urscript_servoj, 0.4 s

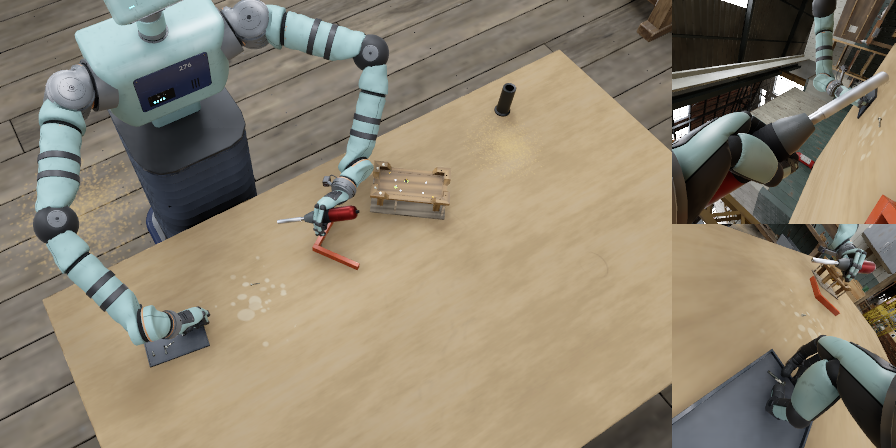R joints 74 47 -87 54 -61 68 67, 565 -217 2, 0 0 -100, -7 100 0, 5, tips 15 27 90, 15 52 91, 6 37 63. L joints 74 66 -105 95 55 51 -20, 543 153 109, 56 -58 -59, -15 63 -76, 0, tips 13 -34 102, 18 -39 103, 5 -34 101. Torso joints 220. Base. Camera 1260 -231 1492, -44 27 -86, 51 86 0
servoj([1.2881, 0.8279, -1.5195, 0.9456, -1.0690, 1.1939, 1.1688]) # right
rq_move(239) # right
set_thumb([0.015, 0.027, 0.090]) # right
set_index([0.015, 0.052, 0.091]) # right
set_middle([0.006, 0.037, 0.063]) # right
servoj([1.2909, 1.1496, -1.8298, 1.6537, 0.9667, 0.8975, -0.3518]) # left
rq_move(255) # left
set_thumb([0.013, -0.034, 0.102]) # left
set_index([0.018, -0.039, 0.103]) # left
set_middle([0.005, -0.034, 0.101]) # left
set_torso([0.220])
set_base([0.000, 0.000, 0.0000])

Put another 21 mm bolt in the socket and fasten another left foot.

servoj([1.2839, 0.8231, -1.5205, 0.9382, -1.0700, 1.1918, 1.1657]) # right
rq_move(250) # right
set_thumb([0.015, 0.030, 0.089]) # right
set_index([0.015, 0.050, 0.090]) # right
set_middle([0.006, 0.037, 0.062]) # right
servoj([1.2952, 1.1508, -1.8317, 1.6552, 0.9691, 0.8910, -0.3474]) # left
set_thumb([0.008, -0.055, 0.093]) # left
set_index([0.015, -0.019, 0.091]) # left
set_middle([0.005, -0.031, 0.099]) # left
